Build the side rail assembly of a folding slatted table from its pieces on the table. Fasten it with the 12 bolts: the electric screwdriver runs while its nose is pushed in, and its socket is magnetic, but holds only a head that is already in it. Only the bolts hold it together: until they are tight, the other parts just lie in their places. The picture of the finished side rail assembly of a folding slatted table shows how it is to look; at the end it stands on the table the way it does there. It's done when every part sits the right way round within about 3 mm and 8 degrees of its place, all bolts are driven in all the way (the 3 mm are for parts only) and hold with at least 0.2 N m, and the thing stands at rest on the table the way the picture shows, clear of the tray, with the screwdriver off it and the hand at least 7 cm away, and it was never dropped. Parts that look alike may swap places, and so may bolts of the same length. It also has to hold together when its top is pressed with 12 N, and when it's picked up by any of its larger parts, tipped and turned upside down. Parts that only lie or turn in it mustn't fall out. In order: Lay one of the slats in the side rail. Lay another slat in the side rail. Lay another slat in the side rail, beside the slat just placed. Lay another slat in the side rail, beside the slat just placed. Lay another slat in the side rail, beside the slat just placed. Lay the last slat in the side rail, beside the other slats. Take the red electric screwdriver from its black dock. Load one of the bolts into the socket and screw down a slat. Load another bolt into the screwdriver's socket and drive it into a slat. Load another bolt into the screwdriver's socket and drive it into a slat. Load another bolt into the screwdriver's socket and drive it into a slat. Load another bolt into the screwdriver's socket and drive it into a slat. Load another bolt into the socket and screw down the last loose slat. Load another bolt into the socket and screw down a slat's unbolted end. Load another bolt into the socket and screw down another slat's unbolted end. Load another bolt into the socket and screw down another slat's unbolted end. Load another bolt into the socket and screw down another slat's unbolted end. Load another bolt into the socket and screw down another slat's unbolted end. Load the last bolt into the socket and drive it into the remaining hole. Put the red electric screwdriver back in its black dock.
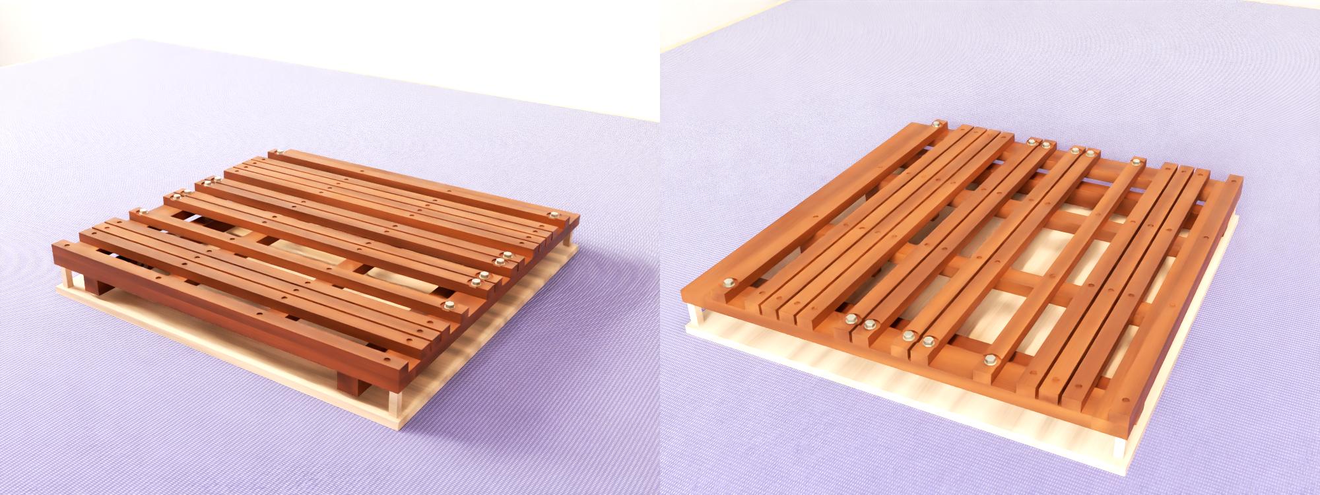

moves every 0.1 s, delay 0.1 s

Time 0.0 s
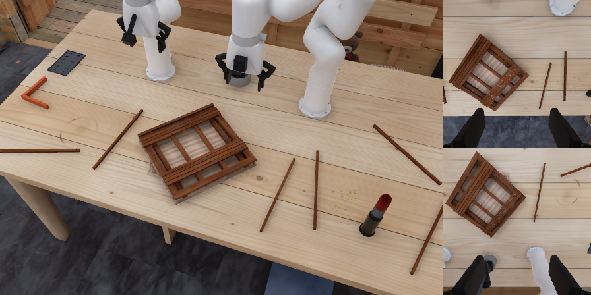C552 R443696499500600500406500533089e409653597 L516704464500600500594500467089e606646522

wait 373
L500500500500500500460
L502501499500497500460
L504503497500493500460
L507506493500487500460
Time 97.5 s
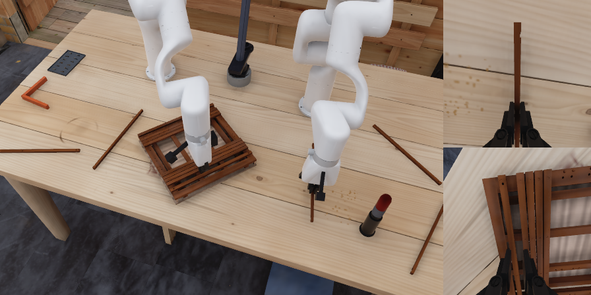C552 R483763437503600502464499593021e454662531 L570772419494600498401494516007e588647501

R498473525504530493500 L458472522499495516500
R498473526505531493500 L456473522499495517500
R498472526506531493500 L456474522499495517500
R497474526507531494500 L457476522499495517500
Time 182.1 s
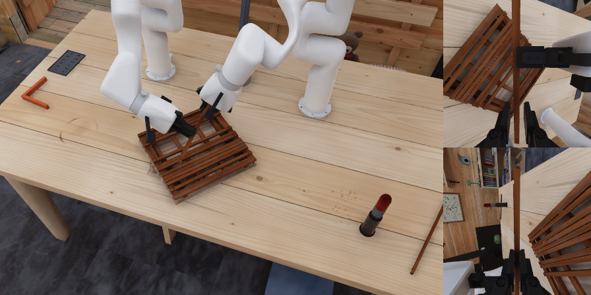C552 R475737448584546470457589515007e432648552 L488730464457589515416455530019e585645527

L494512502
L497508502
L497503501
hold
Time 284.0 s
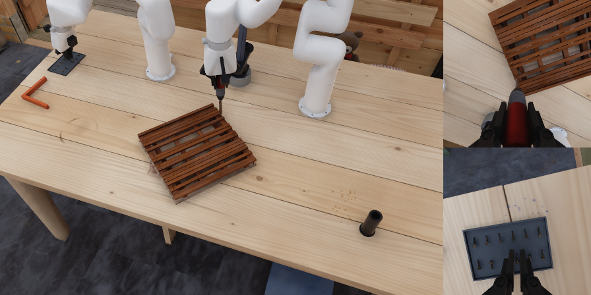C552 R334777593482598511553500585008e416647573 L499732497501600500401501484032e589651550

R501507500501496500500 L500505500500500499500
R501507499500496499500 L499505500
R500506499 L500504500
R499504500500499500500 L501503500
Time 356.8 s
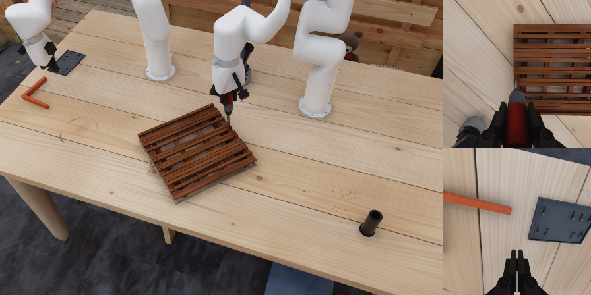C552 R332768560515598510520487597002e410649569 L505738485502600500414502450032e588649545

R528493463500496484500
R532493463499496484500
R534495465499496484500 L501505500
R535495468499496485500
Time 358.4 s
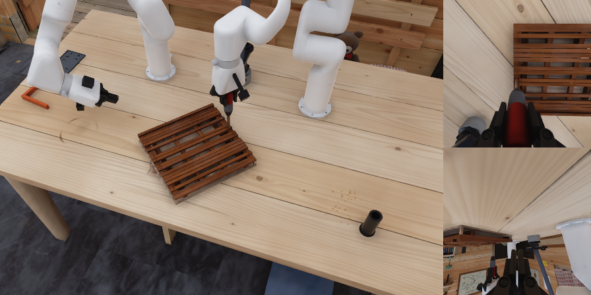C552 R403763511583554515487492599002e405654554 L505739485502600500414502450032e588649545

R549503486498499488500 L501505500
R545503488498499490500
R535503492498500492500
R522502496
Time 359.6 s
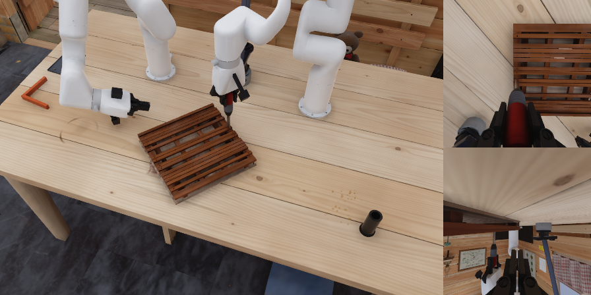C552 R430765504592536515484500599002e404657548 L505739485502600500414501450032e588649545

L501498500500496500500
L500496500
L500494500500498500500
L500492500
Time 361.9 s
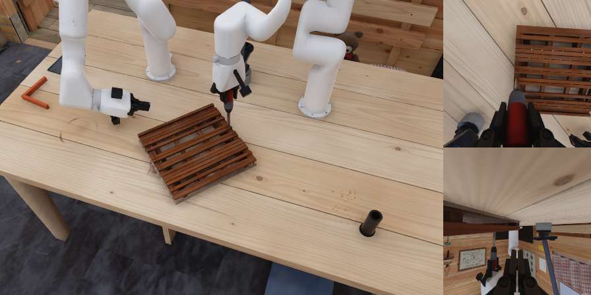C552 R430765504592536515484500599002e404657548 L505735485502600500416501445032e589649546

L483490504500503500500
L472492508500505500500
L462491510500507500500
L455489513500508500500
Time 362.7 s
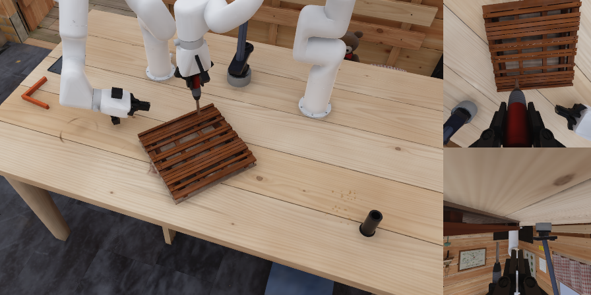C552 R430765504592536515484500599002e404657549 L478727492502600499409502459032e579646520

L448488515500509501500
L448489514501508501500
L449490513500508500500
L452490513500508501500
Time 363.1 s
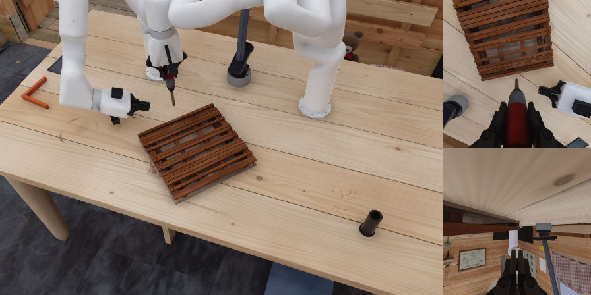C552 R430765504592536515484500599002e404657549 L454721498501600500404500472032e563655496

L457491513500508501500
L463492510499507501500
L473495509499505500500
L484496507
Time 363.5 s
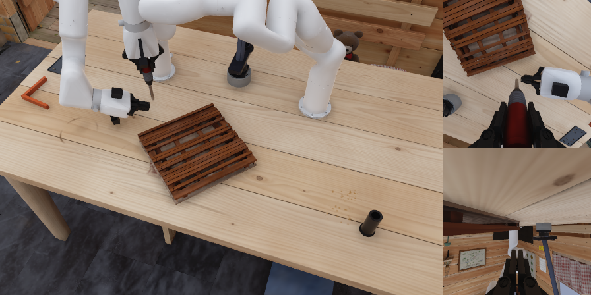C552 R430765504592536515484500599002e404657549 L436719503501600500402500482032e543667496

L494496503500501501500
hold
hold
hold
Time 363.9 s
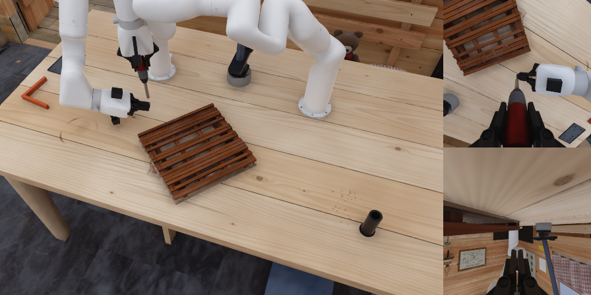C552 R430765504592536515484500599002e404657548 L434718504500600499401500484032e538671498

hold
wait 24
L500502499
L500506499
L500510499
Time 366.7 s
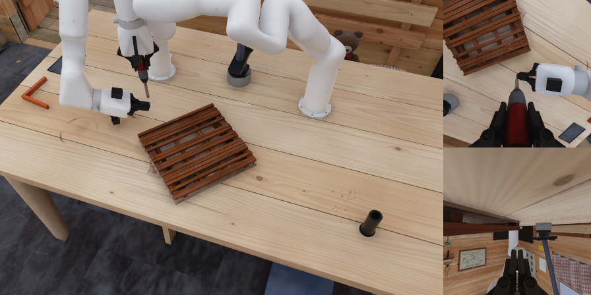C552 R430765504592536515484500599002e404657548 L434718504500600500401500484032e539671498

L500512499
L499510499
L500506499
L500503500
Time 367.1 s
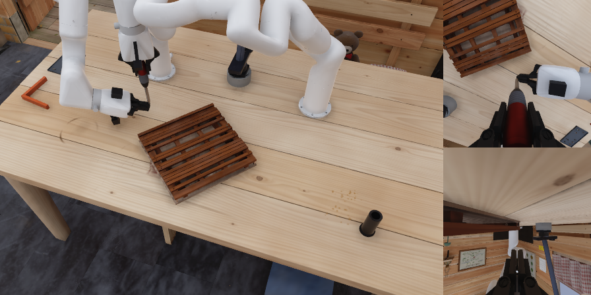C552 R430765504592536515484500599002e404657548 L434723504500600499401500484032e539671497

L500502500
L500502501
L500502500
L500502500
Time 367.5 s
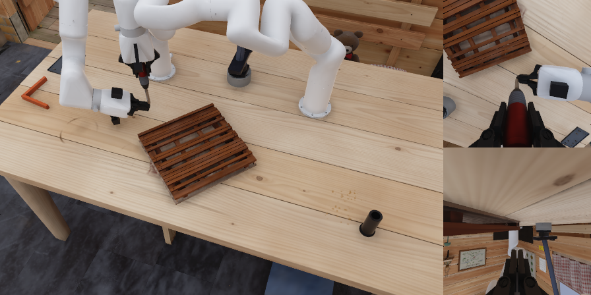C552 R430765504592536515484500599002e404657548 L434724504500600499401500484032e539671497

hold
L500500500
hold
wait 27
R500500500500500500514
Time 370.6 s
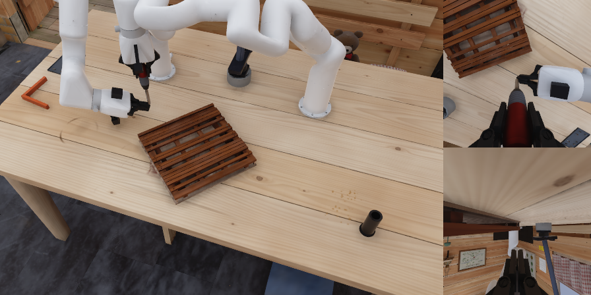C552 R430765504592536515484500599002e404657548 L434725504500600500401500484032e539671496

R500500500500500500506
L500500500
hold
hold
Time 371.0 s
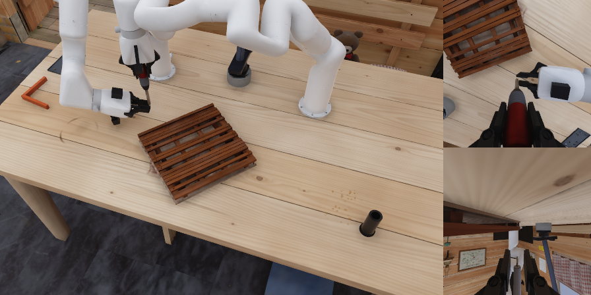C552 R430765504592536515484500599019e404657548 L434726504500600500401500484032e539671496

hold
hold
R496499499 L500494500
R491498498 L501486499
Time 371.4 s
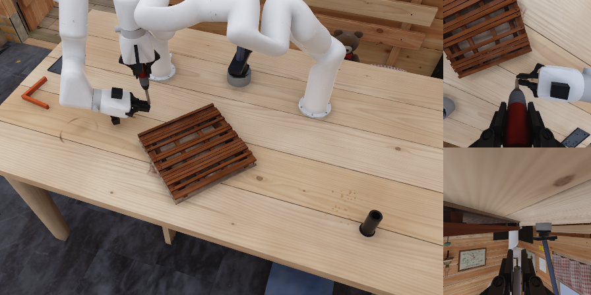C552 R430765504592536515484500599012e404657548 L434725504500600500401500484032e540671496

R482498500500500502500 L505485498e504497498
R475498504501500504497 L511490496
R463497509502501507500 L522498493
R455497514503501510500 L531501490
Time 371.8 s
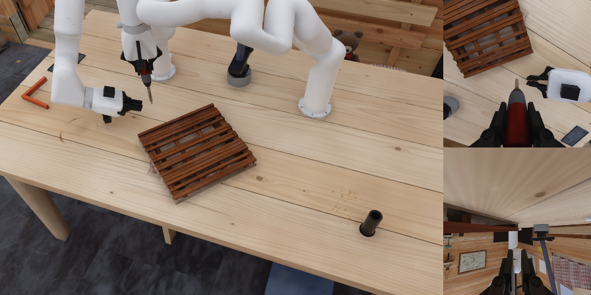C552 R423765504591539515484499599012e403657549 L436721503500600499401500484032e542669496

R449497517503502512500 L537504489
R449498519503501512500 L540507488
R448498520503501512500 L543506487e544475505
R448498520503502513500 L545506486
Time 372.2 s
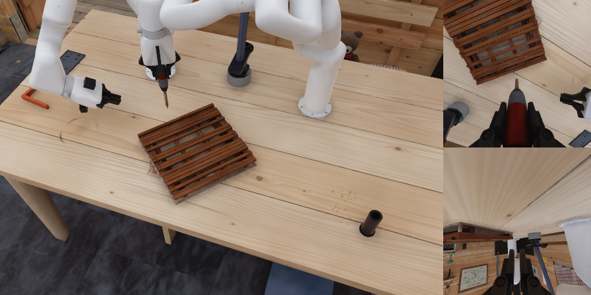C552 R400763512583554515488492599008e404655554 L453723498499600499401499484032e558658494

R449499522503503514500 L546507485
R451500523503502514500 L546505486
R453501524503502514500 L547506486
R453501526503503515500 L548509485
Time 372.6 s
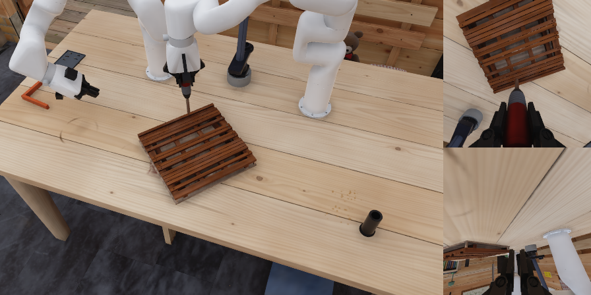C552 R378763522571569515494485599008e404654557 L473725491499600500401499484032e576648506

R455501527502503515500 L548510484
R458502527502503515500 L550505479
R461503529502503515500 L549503481
R463503532502504516500 L546504485499500500500
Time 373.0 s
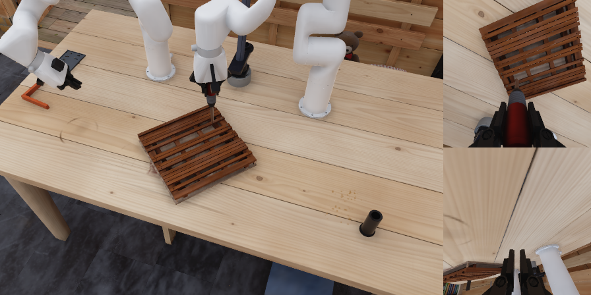C552 R359764533555582513503482598008e404653561 L494729484500600500401500484032e581648540

R466505533502504515500 L537504487
R467505534502504515500 L526503491
R470507535501504515500 L516502494
R471507536501504516500 L507501497
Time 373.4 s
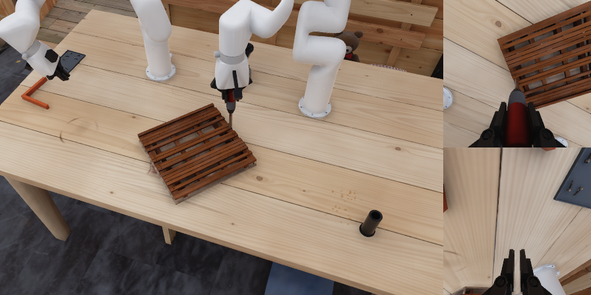C552 R344765548537592513513481597008e407651564 L508731480500600499401499484032e587651551

R476509536501504515500
R477509537500504515500 L500499500
R480509539500505515500
R482509540500505516500
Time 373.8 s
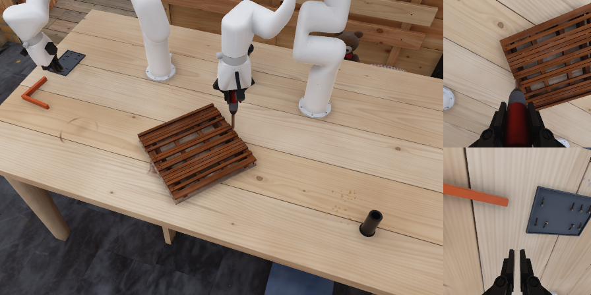C552 R333769564517598512523485596008e409650568 L509732479500600499401500484032e587651551

R485509540499504515500
R487510543499504515500
R491511543499505515500
R494512542498504515500
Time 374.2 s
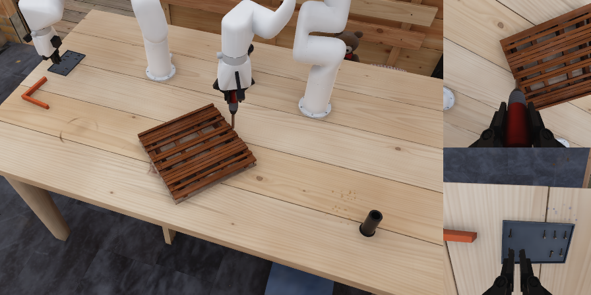C552 R326773582497599510532492594008e411649572 L509732479500600499401500484032e587651551

R497512537498504512500
R499511529499503509500
R499506515500501506500
R501504508500501503500
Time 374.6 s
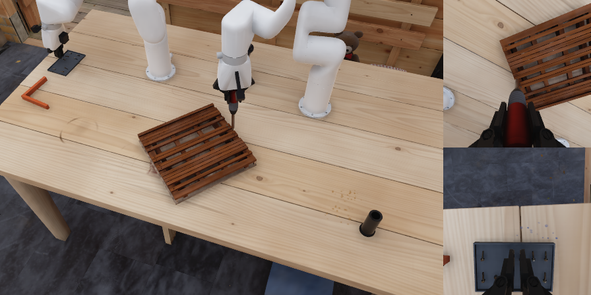C552 R324777596482598508538499593008e409649576 L509732479500600499401500484032e587651551

hold
hold
hold
R500500500
hold
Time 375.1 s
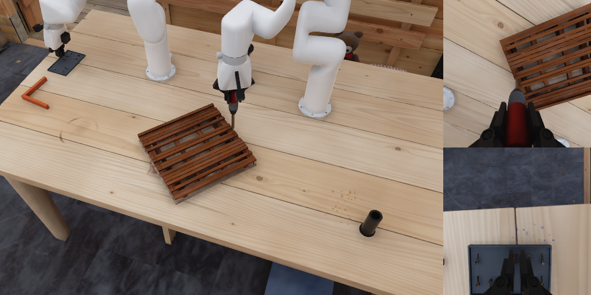C552 R324777597480598508538500592008e409649576 L509732479500600499401500484032e587651551

hold
hold
hold
hold
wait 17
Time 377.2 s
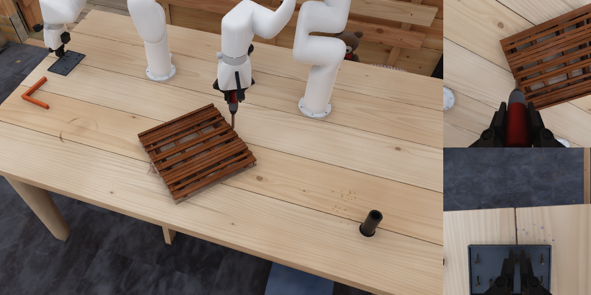C552 R324777597480598508538500592008e409649576 L509732479500600499401500484032e587651551

hold
hold
hold
hold
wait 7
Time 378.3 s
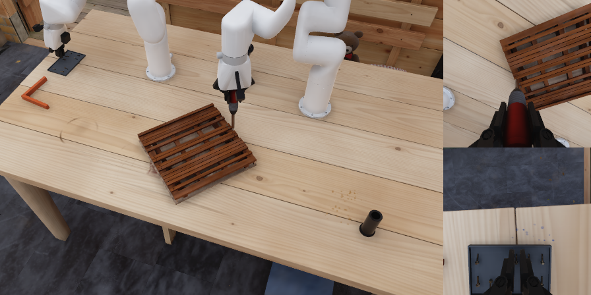C552 R324777597480598508538500592008e409649576 L509732479500600499401500484032e587651551

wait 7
R500502500500501500500 L500501500
R501505500 L499503500
R501507500499501499500 L500505501499500500500
R500508500499502499500 L500505501
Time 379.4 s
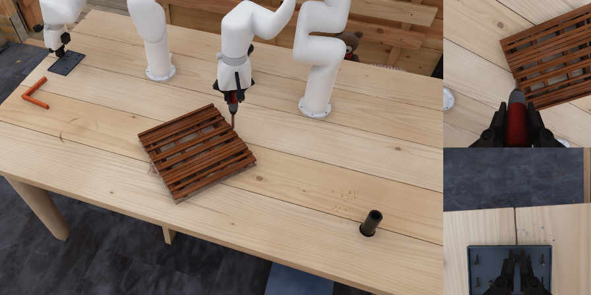C552 R324778597480598509539500592008e408650576 L509733479500600499401500484032e587651551

R500506499 L500504501
R500505499 L500503500
Re499501504 L500502500
R500501500500500500492 L499502500
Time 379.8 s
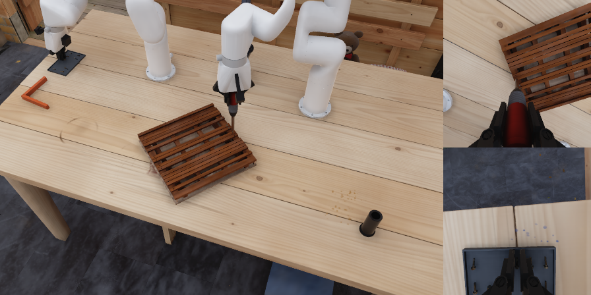C552 R325781597481598508541500591008e405651576 L509735480500600498401499484032e587651551

L499502500
L500501500
hold
hold
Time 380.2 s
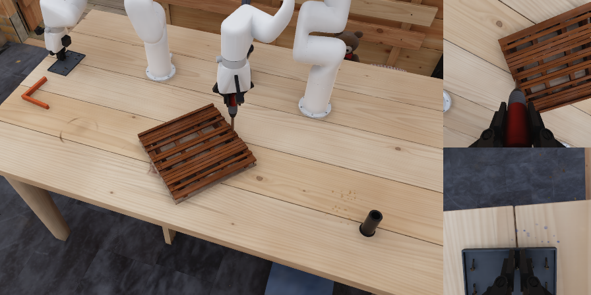C552 R325781597481598508541500591008e405651577 L509736480500600498401500484032e587651551

hold
hold
hold
hold
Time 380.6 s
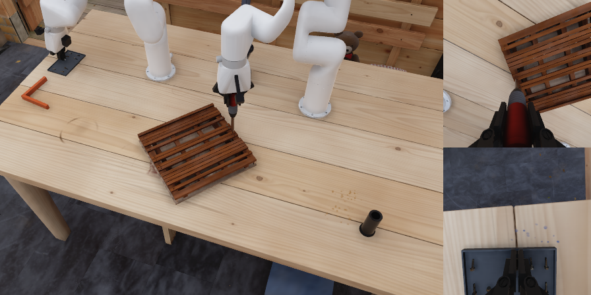C552 R325781597481598508541500591002e405651577 L509736480500600498401499484032e587651551

hold
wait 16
L500501500
L500503500
L500504500
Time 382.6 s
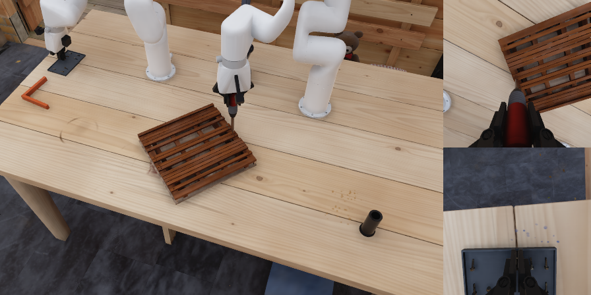C552 R325781597481598508541500591002e405651577 L509736480500600498401499484032e587651551

L500503499
L500503500
L500503500
L500504500
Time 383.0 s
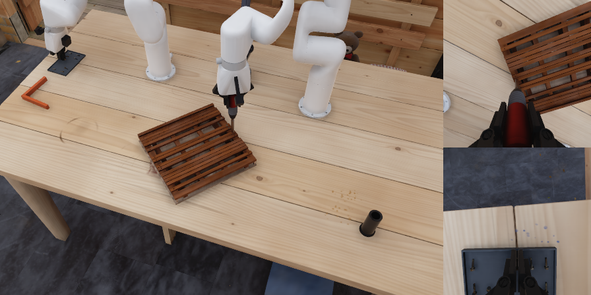C552 R325781597481598508541500591002e405651577 L509737479500600498401500484032e586651550

L501505500
hold
hold
hold
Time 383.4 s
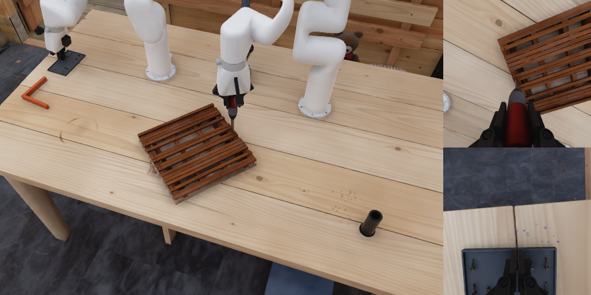C552 R325781597481598508541500591002e405651577 L509738479500600498401500484032e586651550

hold
hold
Le505497494
L500504500
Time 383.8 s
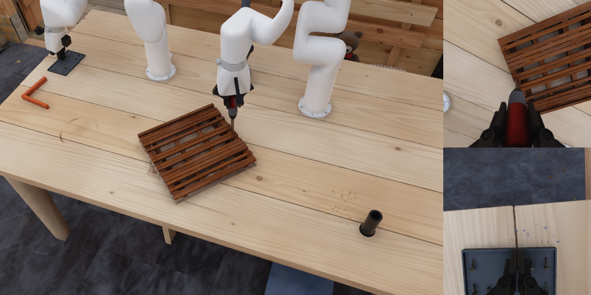C552 R325781597481598508541500591002e405651577 L509738479500600498401500484032e586651550

hold
R500496500 L501504500
R500490500 L501504500
R500486496500500499500
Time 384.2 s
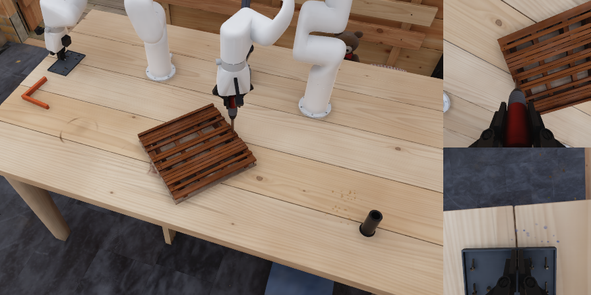C552 R325781597481598508541500591002e406651577 L509738479500600498401500484032e587650548

R501485490501499497500
R501486480501498493500 L501505500
R502487471501497490500
R506489461501495488500
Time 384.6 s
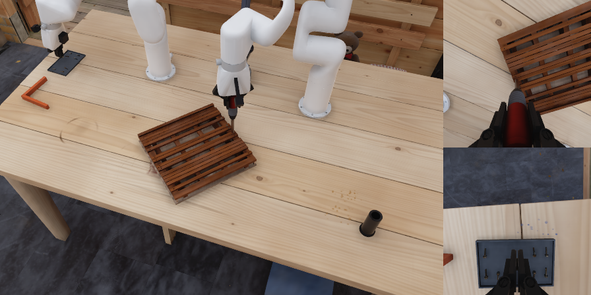C552 R325775593485599509540498592002e411649576 L509738479500600499401500484032e587650548

R508487457501495486500
R511488456501495485500
R512490456501495485500 L500505501
R516492459501495485500
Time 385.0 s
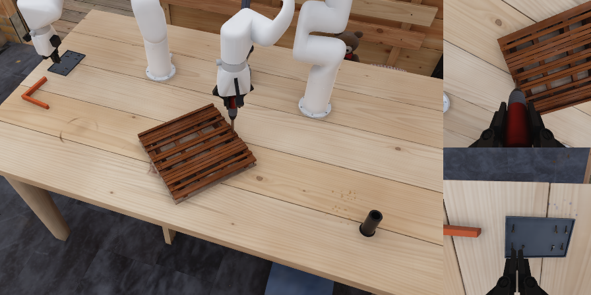C552 R328769576503599510532490594002e412648573 L509738479500600499401500484032e587650548

R518492460500495485500
R521492461500495485500 L501504500
R524494463500495484500
R527496463499495484500
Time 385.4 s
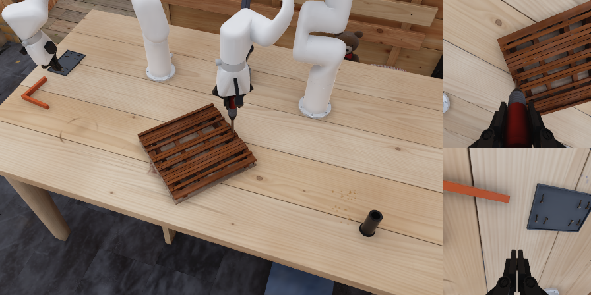C552 R336766559523597512522483596002e410649569 L509738479501600498401500484032e587650547

R529497464499495485500
R533497465498495485500 L501505500
R535497466498496484500
R536497468498496484500
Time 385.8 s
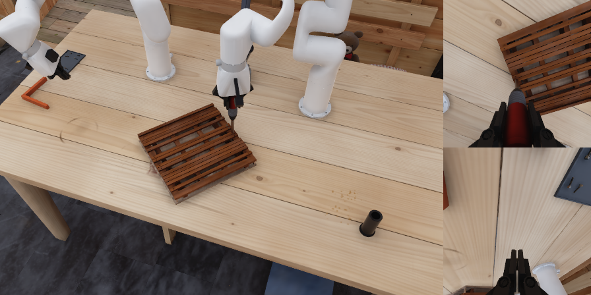C552 R349764543542590513510481598002e407651565 L509739479500600498401500484032e587650547

R540497467498496484500
R541497469498496485500
R542498471497497485500
R545499472497497485500
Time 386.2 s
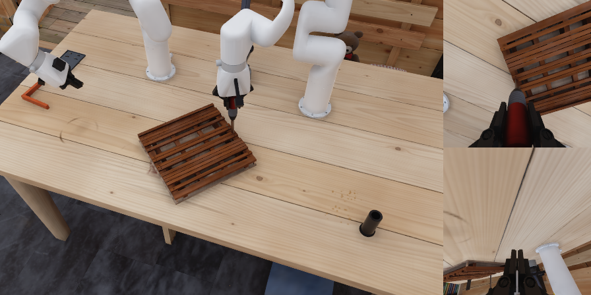C552 R365762530560578514500482598002e405652561 L509739479500600498401500484032e587650547

R548500472497497485500 L501505500
R550501475497497486500
R551502477497497486500
R550503479497498487500
